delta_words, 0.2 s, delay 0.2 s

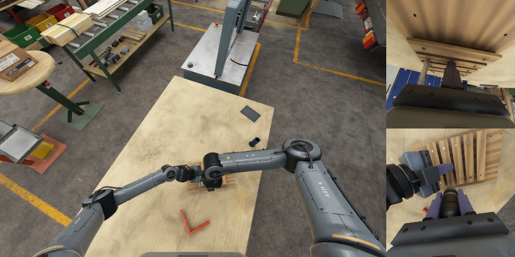R 80 772 45, 1 100 0, 99 -1 12, 35. L 75 883 99, 64 76 8, -12 0 99, 0. Base. Head 0 64. Camera 930, 0 90 44, 100 0 0

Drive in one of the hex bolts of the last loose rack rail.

R right 20 up 18 away 14 tipaway 0 close 35 L left 2 down 4 near 2 tipleft 1 B500500500 E501500
